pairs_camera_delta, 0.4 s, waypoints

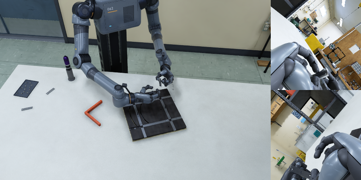R 116 -8 1324, 67 -53 52, 74 48 -46, 12, tips 17 26 108, 26 66 109, 6 44 75, -13 40 66. L 148 -47 1345, -66 53 -54, -75 -47 46, 2, tips 17 -31 107, 25 -55 110, 6 -44 69, -13 -41 61. Base. Camera 1087, 0 -69 -73

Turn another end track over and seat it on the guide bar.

R: position x=-32 y=+7 z=-39 rotation rx=-11.9 ry=-7.7 rz=+7.3 grip=+1 thumb thumb_x=+0 thumb_y=+0 thumb_z=+0 index index_x=+0 index_y=+0 index_z=+0 middle middle_x=+0 middle_y=+0 middle_z=+0 ring ring_x=+0 ring_y=+0 ring_z=+0 | L: position x=-3 y=+0 z=+9 rotation rx=+4.2 ry=+6.2 rz=+1.1 grip=-2 thumb thumb_x=+0 thumb_y=-3 thumb_z=-2 index index_x=+0 index_y=+3 index_z=-1 middle middle_x=+0 middle_y=+0 middle_z=+0 ring ring_x=+0 ring_y=+0 ring_z=+1 | base forward=+0 left=+0 turn_left=+0.0
